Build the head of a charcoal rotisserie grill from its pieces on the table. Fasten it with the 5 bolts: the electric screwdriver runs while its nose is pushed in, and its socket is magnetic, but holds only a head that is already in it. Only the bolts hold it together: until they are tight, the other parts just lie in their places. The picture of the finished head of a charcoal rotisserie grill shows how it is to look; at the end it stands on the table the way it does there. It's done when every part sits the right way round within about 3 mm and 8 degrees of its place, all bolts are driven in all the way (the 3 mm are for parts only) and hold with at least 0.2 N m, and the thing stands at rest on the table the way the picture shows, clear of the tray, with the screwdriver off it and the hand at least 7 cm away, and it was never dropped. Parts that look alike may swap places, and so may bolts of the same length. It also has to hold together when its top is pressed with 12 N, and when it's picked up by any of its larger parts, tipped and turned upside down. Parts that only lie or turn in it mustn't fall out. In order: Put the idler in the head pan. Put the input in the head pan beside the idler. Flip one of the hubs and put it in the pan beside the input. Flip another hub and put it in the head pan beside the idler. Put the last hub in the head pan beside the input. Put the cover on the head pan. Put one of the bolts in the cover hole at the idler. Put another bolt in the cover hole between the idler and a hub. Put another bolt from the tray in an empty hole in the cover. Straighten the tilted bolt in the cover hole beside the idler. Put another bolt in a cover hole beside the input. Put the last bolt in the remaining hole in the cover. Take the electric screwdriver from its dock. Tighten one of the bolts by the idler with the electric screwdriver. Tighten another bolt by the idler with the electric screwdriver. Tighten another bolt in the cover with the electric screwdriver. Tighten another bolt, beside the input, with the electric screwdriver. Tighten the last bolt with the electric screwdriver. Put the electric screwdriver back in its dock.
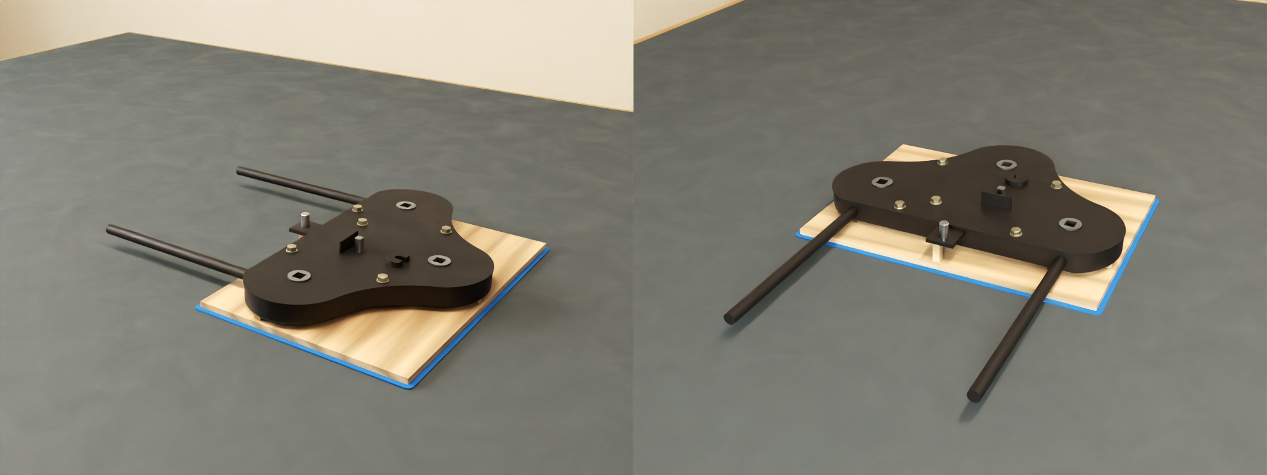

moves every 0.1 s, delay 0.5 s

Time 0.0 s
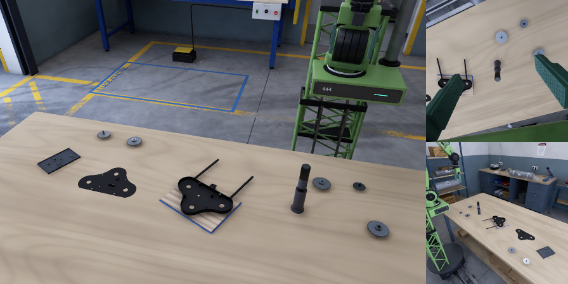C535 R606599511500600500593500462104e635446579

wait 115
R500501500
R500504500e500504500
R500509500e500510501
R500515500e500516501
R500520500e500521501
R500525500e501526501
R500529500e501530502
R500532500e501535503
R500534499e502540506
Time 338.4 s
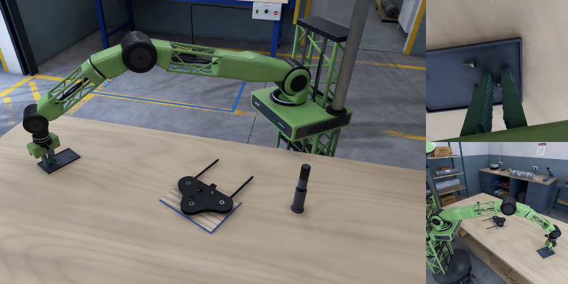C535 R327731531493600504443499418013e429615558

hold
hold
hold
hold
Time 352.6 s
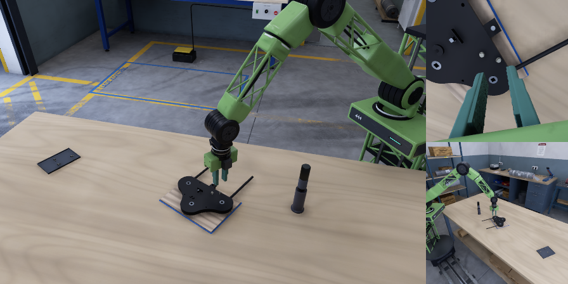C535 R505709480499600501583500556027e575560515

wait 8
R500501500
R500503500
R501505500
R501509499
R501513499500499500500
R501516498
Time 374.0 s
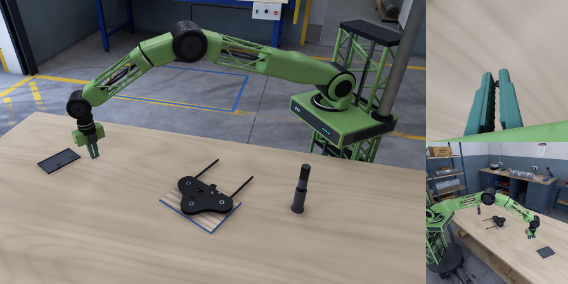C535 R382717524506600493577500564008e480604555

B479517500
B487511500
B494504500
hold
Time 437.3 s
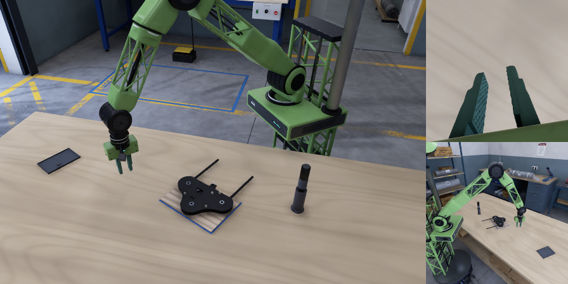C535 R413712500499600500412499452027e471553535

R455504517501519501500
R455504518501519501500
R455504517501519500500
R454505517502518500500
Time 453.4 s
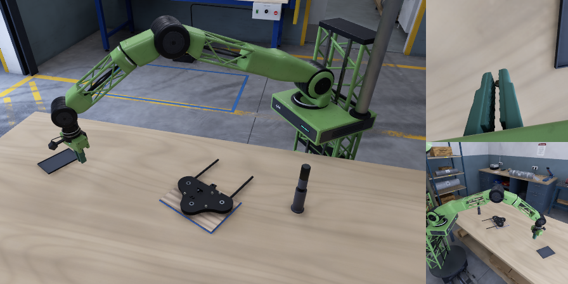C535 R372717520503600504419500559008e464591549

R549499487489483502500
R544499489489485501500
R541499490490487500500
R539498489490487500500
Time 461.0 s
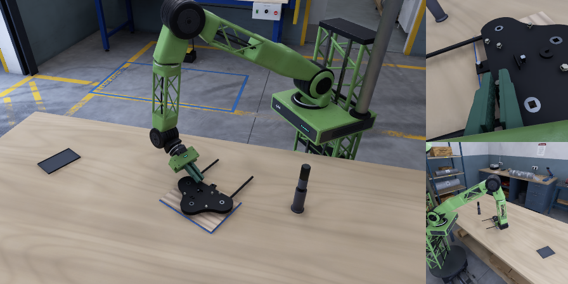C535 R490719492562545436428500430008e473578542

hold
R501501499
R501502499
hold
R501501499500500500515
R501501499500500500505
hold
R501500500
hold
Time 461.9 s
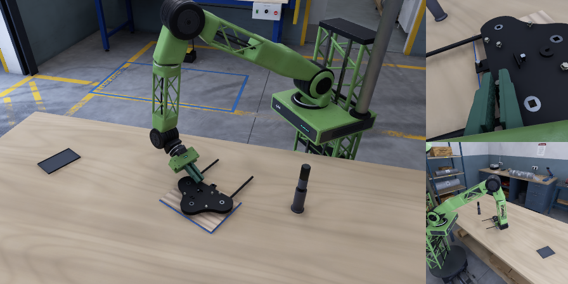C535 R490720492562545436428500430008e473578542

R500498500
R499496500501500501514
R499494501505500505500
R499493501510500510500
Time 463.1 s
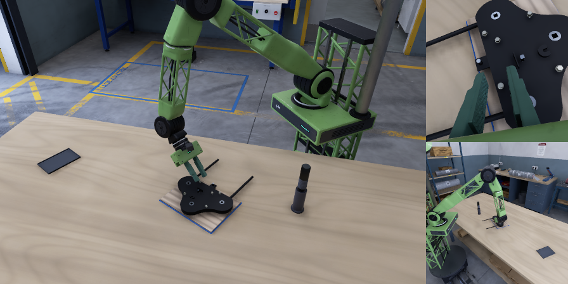C535 R489717494544577454428500430027e491557538

R498494501510500510500
R499495502509500509500
R499495502508500508500
R499494501507500508500
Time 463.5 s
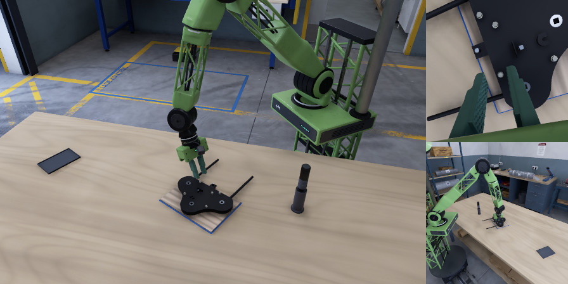C535 R488714495523595477429500430027e504547532

R498494501507500507500
R499495500505500505500
hold
hold
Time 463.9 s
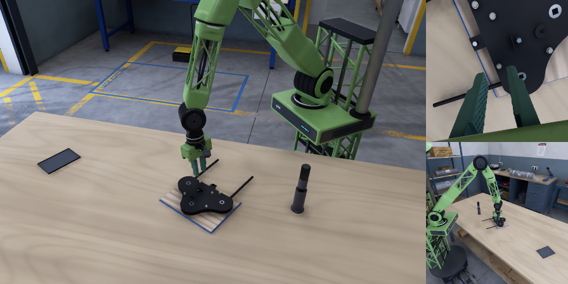C535 R487711496507599492429500430027e515541526

hold
hold
hold
hold
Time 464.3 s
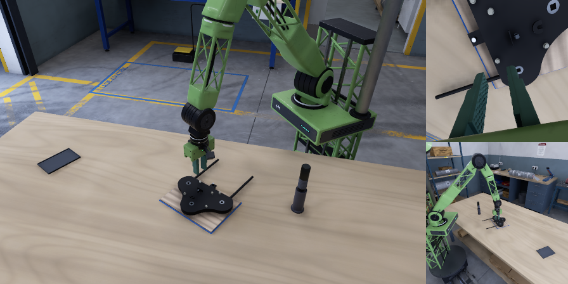C535 R486709496500600499429499430027e519539524

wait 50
R500498500
R499494501
R499488501
R500480500
R500471499
R500463500
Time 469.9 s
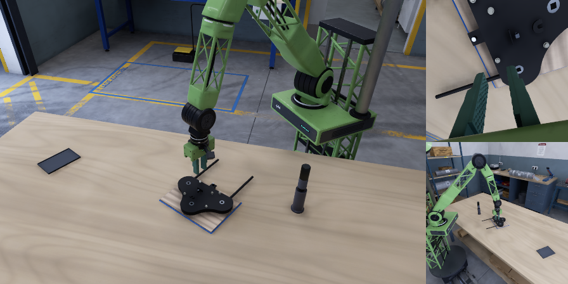C535 R486709496500600499429499430027e520539524

R500458500
R500457500
R500460499
R501467500
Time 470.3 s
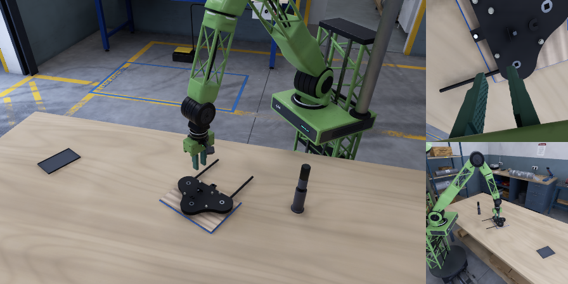C535 R486702496500600499429499430027e522535527

R501475501
R500484500
R499491500
R500497500
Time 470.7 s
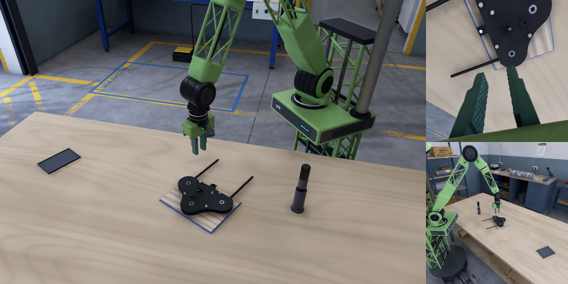C535 R486684496500600499429499430027e533524535

hold
hold
hold
hold
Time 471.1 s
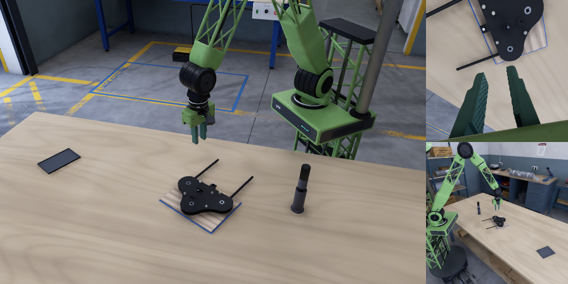C535 R486674496500600499429499430027e539518541

hold
B495503500
B488510500
B480517500
B472522500
B466528500
B461533500
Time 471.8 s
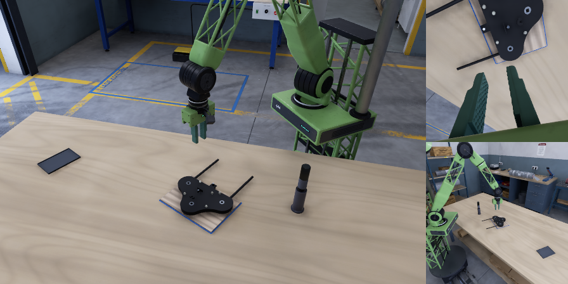C535 R487674496500600499429499430027e540518541

B456537500
B453539500
B450541500
B449542500
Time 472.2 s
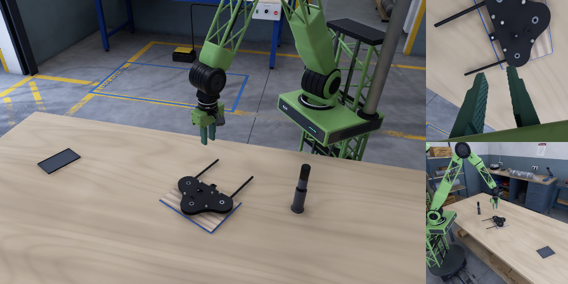C535 R499674494500600499429499430027e555518537

B449543500
B450542500
B452539499
B456536499
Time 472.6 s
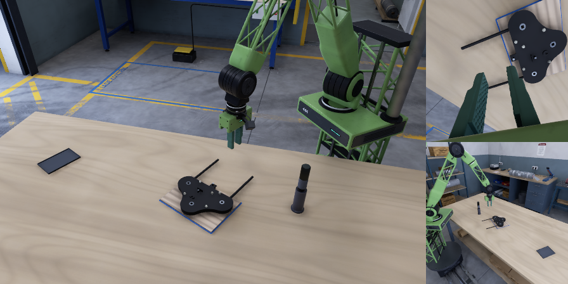C535 R524674486500600499429499430027e580518530

R499500500 B461533500
B467528501
B473522500
B480516500
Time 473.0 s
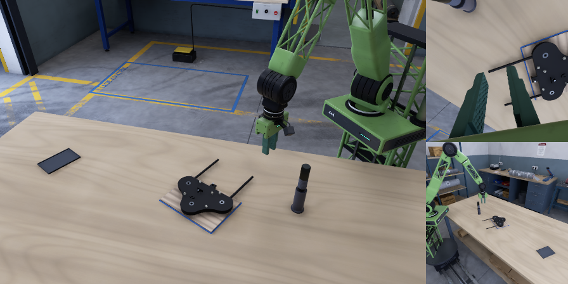C535 R549674479500600499429499430027e602518524

B488510500
B495504500
hold
hold
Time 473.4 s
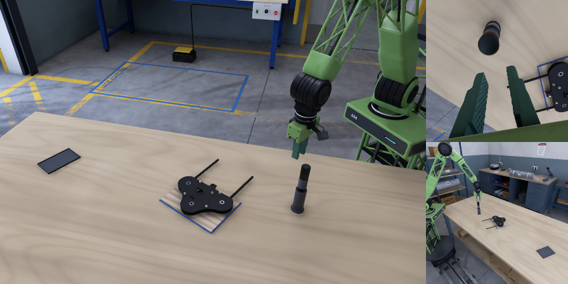C535 R573674473500600499429499430027e627518517

hold
hold
hold
hold
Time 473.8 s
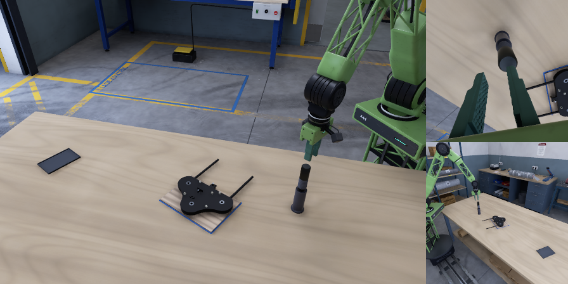C535 R578674472500600499429499430027e631518516

hold
hold
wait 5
R500499500500499500533
R500496500500496500500
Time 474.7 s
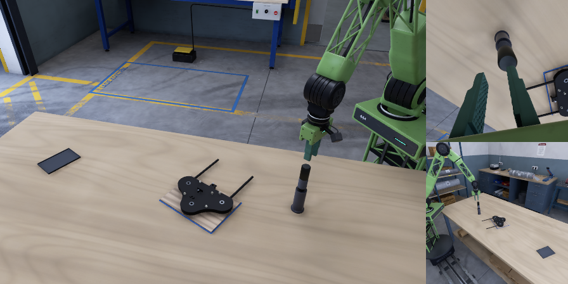C535 R578674472500600499429499430027e631518516

R500493499500492500500
R498490498500486500500
R497489496500480500500
R496493495500475500500
R496499494500474500500
R496505494500477500500
R498508495500482500500
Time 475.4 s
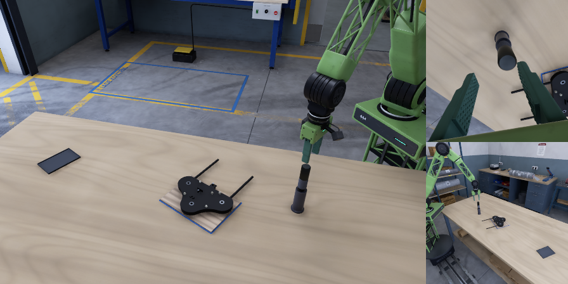C535 R578672471500600499435499424060e633517517

R499508498500487500500
R500506500500492500500
R500503500
hold
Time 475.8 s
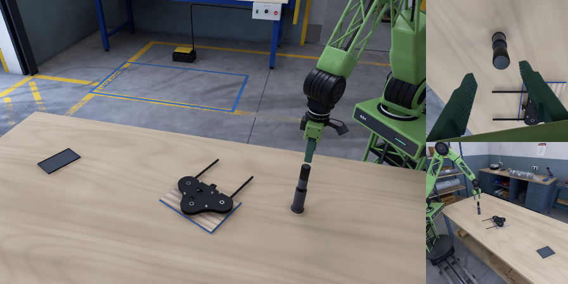C535 R576670469500600499467499406060e632517516

hold
hold
hold
hold
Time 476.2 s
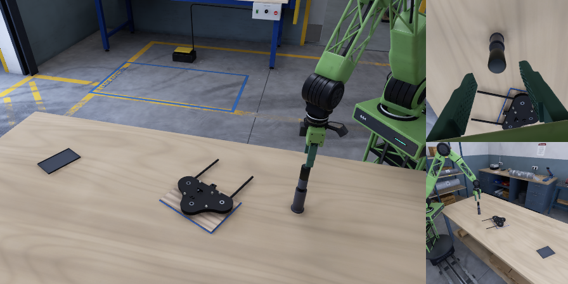C535 R576672468500600499484499401060e631519514

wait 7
R500502500500500500486
R500504501
R499509501
R498515501
R498520501
R499523501
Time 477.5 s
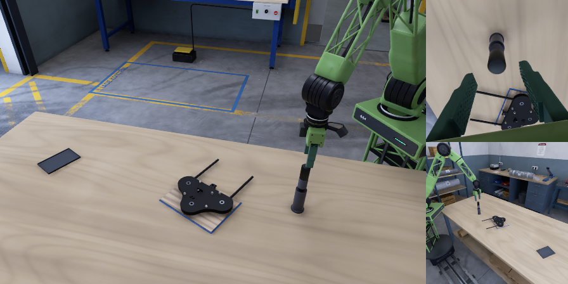C535 R575673468500600499484499401060e631519514

R499526500
R499528499
R500528500
R500527501
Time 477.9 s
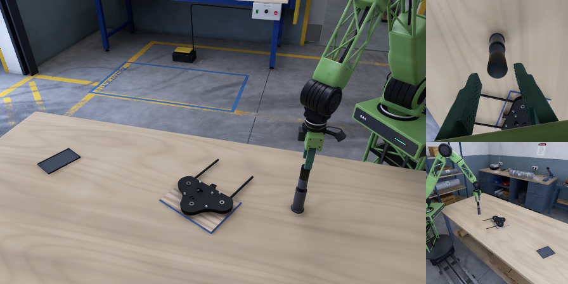C535 R575678468500600499484499401046e628521513

R500525501
R500520500
R501514500
R500510500
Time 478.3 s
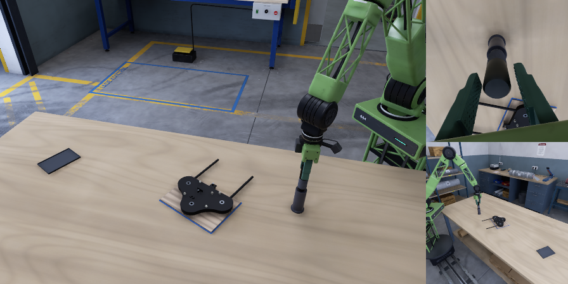C535 R575689468500600499484499401046e622527508

R500506500
R500504500
R500503500
hold
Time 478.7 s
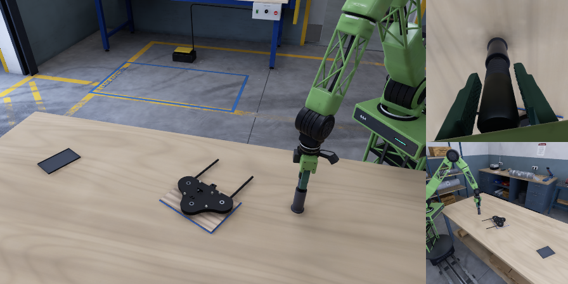C535 R575700469500600499484499401046e615534502

R500501500500500500469
hold
hold
hold
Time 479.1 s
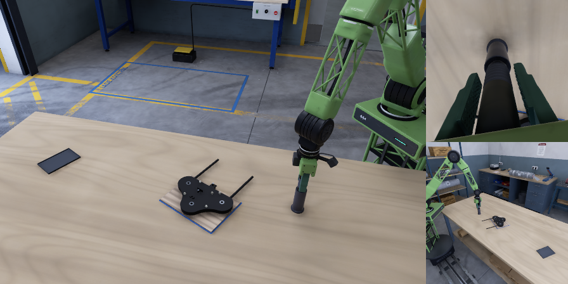C535 R575702469500600499484499401046e614535501

hold
hold
hold
hold
hold
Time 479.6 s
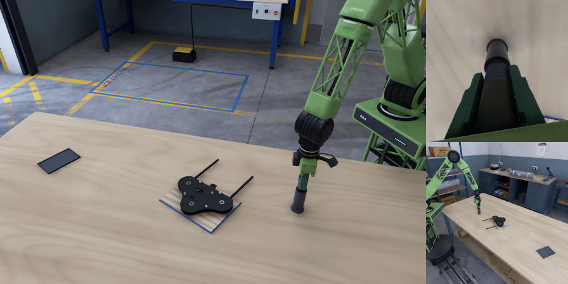C535 R575702469500600499484499401033e614535501

hold
hold
hold
hold
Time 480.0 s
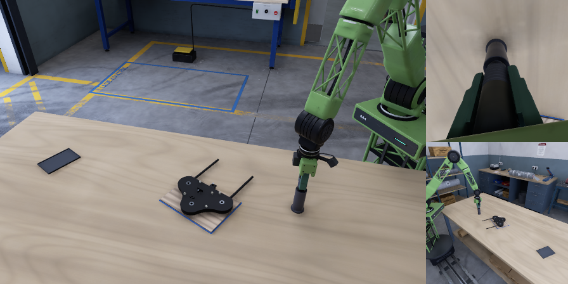C535 R575702468500600499484499401030e614535501

R500500501
R500497501
R500493501
R501487501
R501479501
R500473500
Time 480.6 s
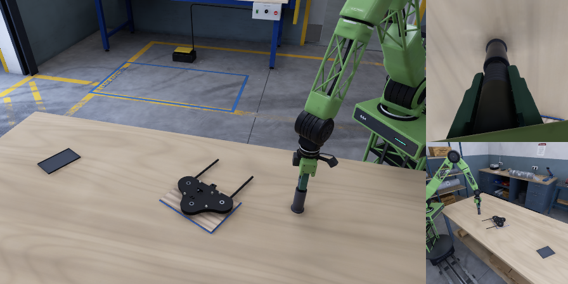C535 R575702468500600499484499401031e614535501

R500469500
R500467499
R501465500
R500466500
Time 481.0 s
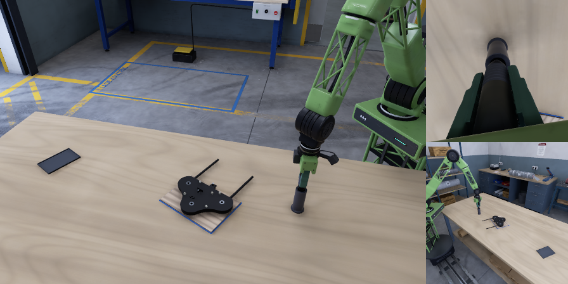C535 R575698469500600499484499401031e616533503

R500472500
R500478500
R499485499
R500490500
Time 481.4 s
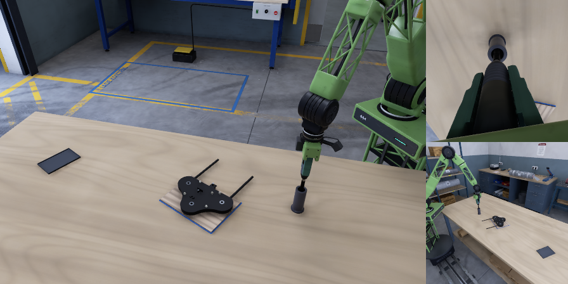C535 R575682469500600499484499401031e625524510

R500496500
hold
hold
hold
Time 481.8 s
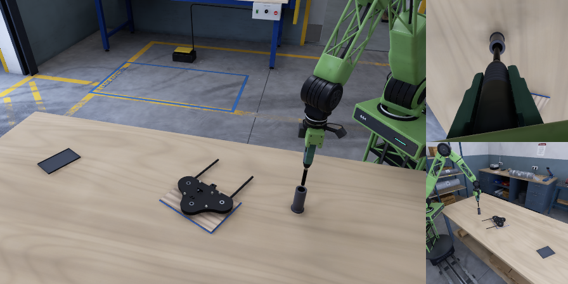C535 R575673469500600499484499401031e630519514

R500499500
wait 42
R496500501
R491501502
R481504503
R472507505
R463509506
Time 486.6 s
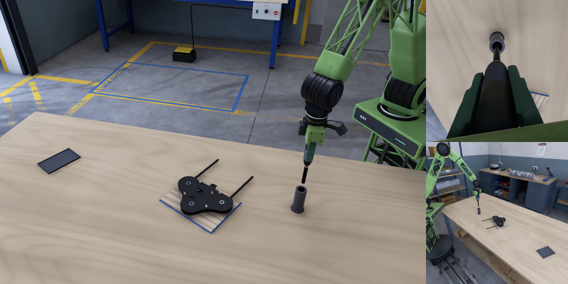C535 R575671468500600499484499401031e631518515

R458509507
R454509508
R454510509
R454510508500500501500
